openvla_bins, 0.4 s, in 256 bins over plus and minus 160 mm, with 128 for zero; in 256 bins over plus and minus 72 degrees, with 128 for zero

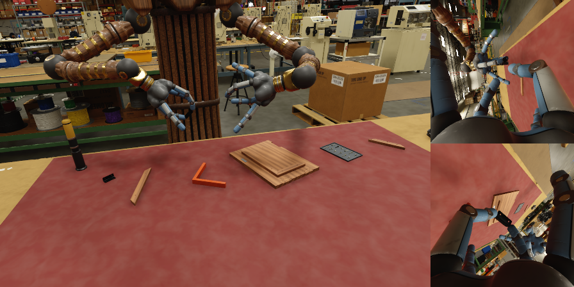R -123 -134 1118, 75 54 38, 66 -60 -45, 42, tips 0 -29 179, 126 0 171, 0 33 179, -126 0 172. L 65 -185 1048, -87 17 46, 49 30 82, 33, tips 0 32 179, 146 0 157, 0 -20 179, -146 0 158. Base. Camera 589, -5 -89 -44

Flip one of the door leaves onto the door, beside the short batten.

155 107 108 87 112 92 36 128 128 128 128 128 128 128 128 128 128 128 128 97 125 119 125 125 140 9 128 118 124 126 128 130 128 142 122 131 128 131 128 128 128
